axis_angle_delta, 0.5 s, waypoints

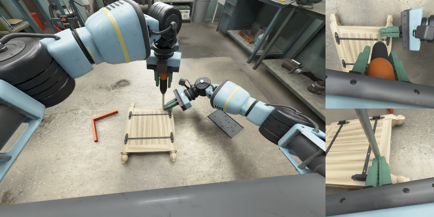R 569 -52 805, -15 87 -47, 99 17 0, 2. L 567 -42 963, 0 1 -100, -26 -97 -1, 37. Base. Head -5 52. Camera 200 -7 1271, 61 -5 -79, -9 -100 0

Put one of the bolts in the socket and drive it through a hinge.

right position: 0.0 0.0 -0.2; rotation: -0.97 -0.09 0.22 0.3; gripper: 0.0
left position: 0.0 0.0 0.0; rotation: -0.01 -0.04 1.00 3.7; gripper: 0.0
base: 0.0 0.0 0.0
